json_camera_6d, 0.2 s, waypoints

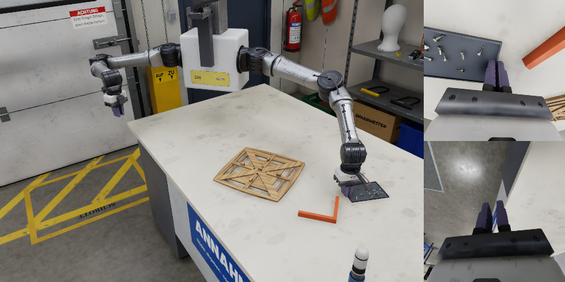R -440 -133 1655, 7 86 50, 60 -44 67, 13. L 518 194 1346, 6 86 51, -99 12 -8, 3. Base. Camera 896, -6 -86 -51
{"right": {"position": [-0.440, -0.133, 1.655], "rotation": [-0.796, -0.260, 0.547, 0.602, -0.437, 0.668], "gripper": 0.013}, "left": {"position": [0.518, 0.194, 1.346], "rotation": [0.132, 0.495, -0.859, -0.989, 0.121, -0.082], "gripper": 0.003}, "base": [0.000, 0.000, 0.000]}

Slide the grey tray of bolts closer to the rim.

{"right": {"position": [-0.441, -0.133, 1.657], "rotation": [-0.796, -0.260, 0.546, 0.602, -0.437, 0.668], "gripper": 0.013}, "left": {"position": [0.518, 0.195, 1.347], "rotation": [0.327, 0.461, -0.825, -0.943, 0.218, -0.252], "gripper": 0.000}, "base": [0.000, 0.000, 0.000]}
